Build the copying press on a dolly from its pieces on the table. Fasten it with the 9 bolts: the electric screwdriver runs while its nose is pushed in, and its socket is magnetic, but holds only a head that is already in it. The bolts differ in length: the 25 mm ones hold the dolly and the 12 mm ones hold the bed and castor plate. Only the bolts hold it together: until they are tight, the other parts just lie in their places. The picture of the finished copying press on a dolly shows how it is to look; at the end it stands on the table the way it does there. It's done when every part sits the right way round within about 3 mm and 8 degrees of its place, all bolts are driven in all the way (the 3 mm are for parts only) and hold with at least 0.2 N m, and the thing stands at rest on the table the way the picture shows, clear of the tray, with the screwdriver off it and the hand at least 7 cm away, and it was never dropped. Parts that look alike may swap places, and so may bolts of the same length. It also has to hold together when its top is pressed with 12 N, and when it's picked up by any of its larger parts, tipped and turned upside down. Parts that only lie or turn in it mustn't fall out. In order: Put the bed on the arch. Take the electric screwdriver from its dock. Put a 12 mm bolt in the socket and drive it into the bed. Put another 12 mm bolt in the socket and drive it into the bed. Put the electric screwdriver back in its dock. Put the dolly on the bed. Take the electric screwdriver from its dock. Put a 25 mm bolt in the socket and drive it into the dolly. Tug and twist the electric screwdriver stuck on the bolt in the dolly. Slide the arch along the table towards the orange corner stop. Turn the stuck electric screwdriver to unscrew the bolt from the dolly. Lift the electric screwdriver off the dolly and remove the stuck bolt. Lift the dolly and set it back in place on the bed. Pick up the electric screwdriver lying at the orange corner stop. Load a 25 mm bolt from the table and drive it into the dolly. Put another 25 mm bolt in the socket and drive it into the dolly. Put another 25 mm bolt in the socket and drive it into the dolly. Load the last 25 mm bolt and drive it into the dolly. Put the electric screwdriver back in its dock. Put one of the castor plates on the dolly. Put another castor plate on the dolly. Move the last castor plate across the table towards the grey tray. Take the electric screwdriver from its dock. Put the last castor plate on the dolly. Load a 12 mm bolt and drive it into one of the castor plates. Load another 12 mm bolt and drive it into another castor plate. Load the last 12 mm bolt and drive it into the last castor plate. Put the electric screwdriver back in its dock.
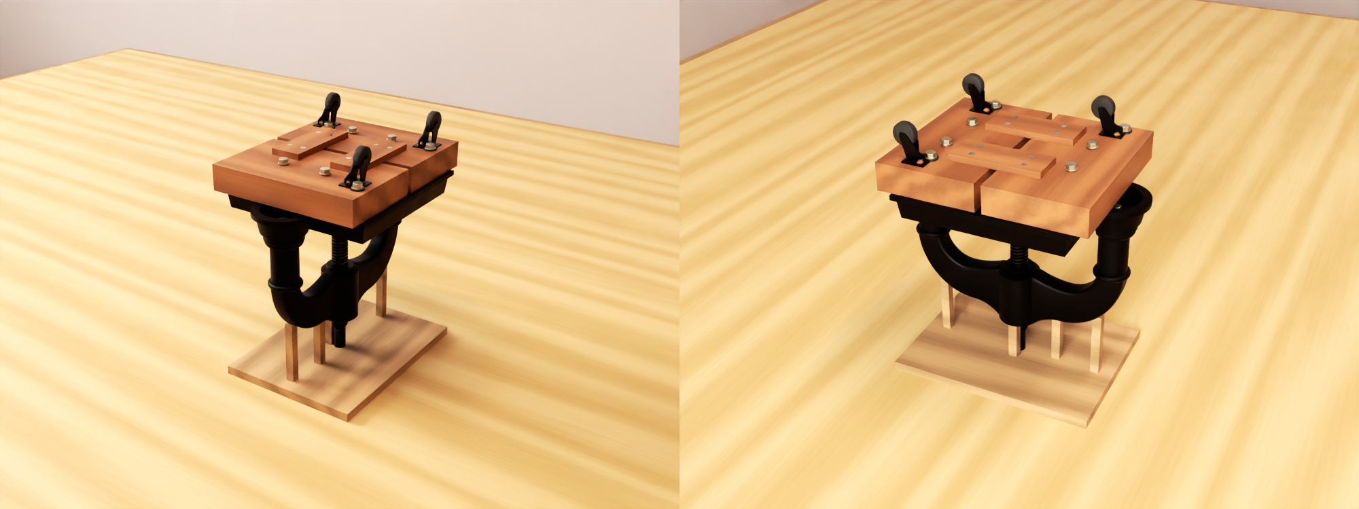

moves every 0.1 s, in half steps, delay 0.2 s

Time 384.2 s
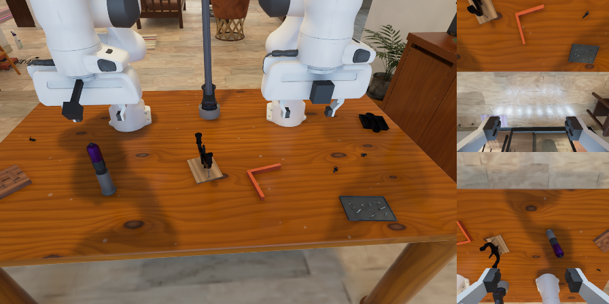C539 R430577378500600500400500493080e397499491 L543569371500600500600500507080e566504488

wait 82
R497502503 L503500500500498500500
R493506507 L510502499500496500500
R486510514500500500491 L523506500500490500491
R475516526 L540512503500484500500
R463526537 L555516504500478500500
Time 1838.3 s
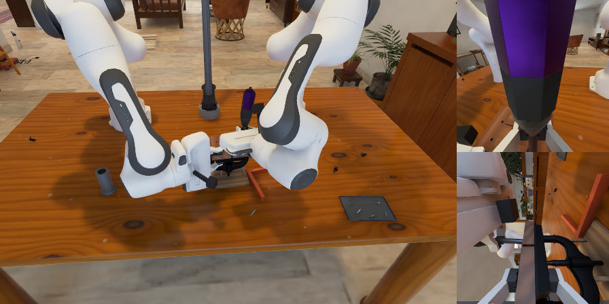C539 R497629410589500546500600500033e406533442 L512611422455511589589511544010e575529455

L500500500501468499500
L500500500501466499500
L500500500500464500500
L499502499500462500500
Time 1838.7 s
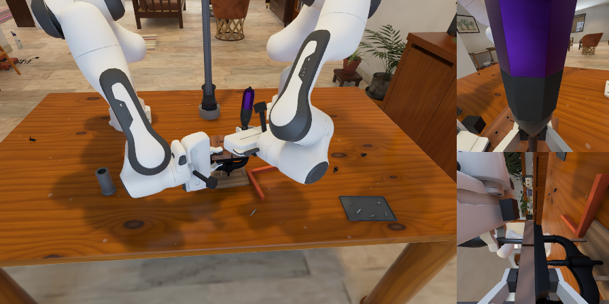C539 R497629410589500546500600500033e406532442 L512611422440511579580511559010e577525459

L500502497501462499500
L500502497501462499500
L501502499501464499500
R500500500500500500514 L500500500500504500500
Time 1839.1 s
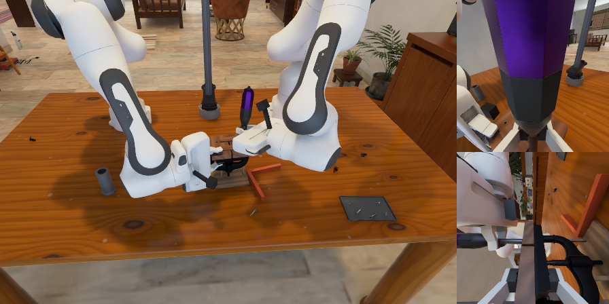C539 R497629410589500546499600500034e406533442 L511611422421511560561511578010e579518465

hold
R499500499500500500496 L500500500
hold
R500500500 L500500500
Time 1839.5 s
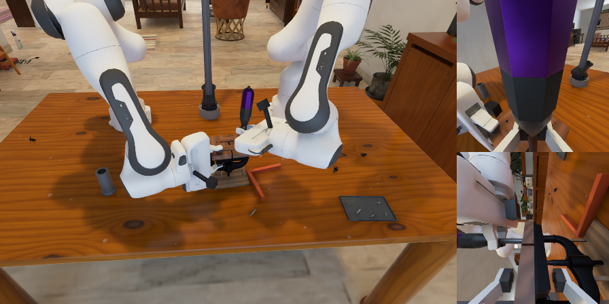C539 R497629411589500547500600500047e406533442 L511611422420511559560511579010e579517467

R500500500
hold
hold
hold
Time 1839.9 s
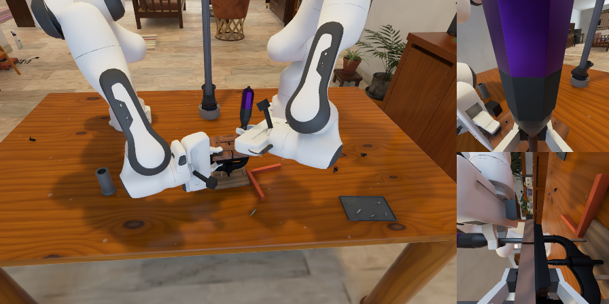C539 R497629410589500546500600500034e406533442 L511611422419511558559511580010e579517467

hold
hold
hold
hold
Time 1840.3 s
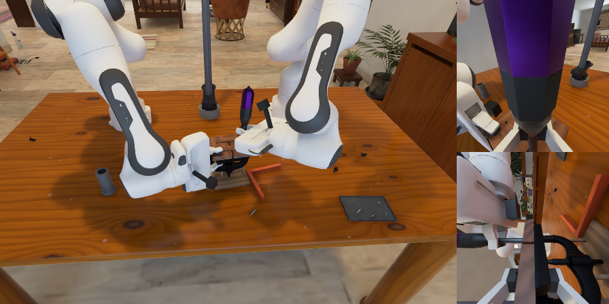C539 R497629410589500546500600500034e406533442 L511611422420511558559511580010e579517467

hold
hold
hold
hold
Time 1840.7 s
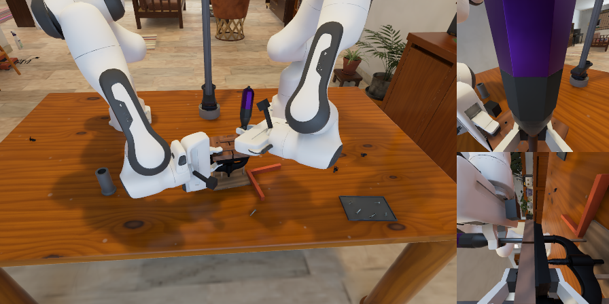C539 R497629410589500546500600500034e406533442 L511611422420511559560511579010e579517467

hold
hold
hold
hold
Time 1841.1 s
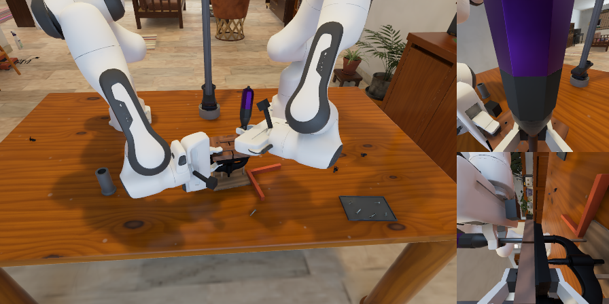C539 R497629410589500546500600500034e406533442 L511611422419511558559511580010e579517467

hold
hold
hold
hold
